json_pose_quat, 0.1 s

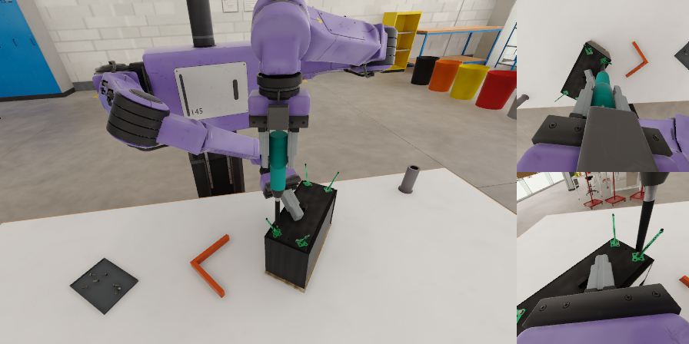R 458 109 926, 93 8 -37, 9 -100 0, 0. L 478 49 1106, 1 0 -100, -42 -91 0, 36. Base. Camera 824 -102 1334, -79 25 -56, 33 94 -4
{"right": {"position": [0.458, 0.109, 0.926], "rotation": [0.024, -0.827, -0.038, -0.561], "gripper": 0.000}, "left": {"position": [0.478, 0.049, 1.106], "rotation": [0.001, 0.976, -0.216, 0.004], "gripper": 0.036}, "base": [0.000, 0.000, 0.000]}

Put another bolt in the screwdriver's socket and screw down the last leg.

{"right": {"position": [0.458, 0.108, 0.923], "rotation": [0.023, -0.830, -0.036, -0.556]}, "left": {"position": [0.478, 0.050, 1.105], "gripper": 0.000}}
